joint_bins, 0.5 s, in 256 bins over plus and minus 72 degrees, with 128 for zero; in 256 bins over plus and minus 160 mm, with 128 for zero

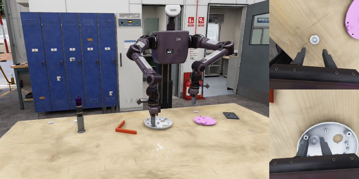R joints 77 32 -114 55 -57 8 37, 567 -305 781, 1 0 -100, -99 17 -1, 33. L joints 80 24 -113 102 -64 -14 37, 382 69 826, -1 -1 -100, 77 -63 0, 48. Torso joints 784. Base. Camera 1613 -620 1273, -95 18 -24, 19 98 -2

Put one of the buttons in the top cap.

128 128 128 127 127 128 128 108 115 148 132 115 150 149 116 117 128 128 128 128
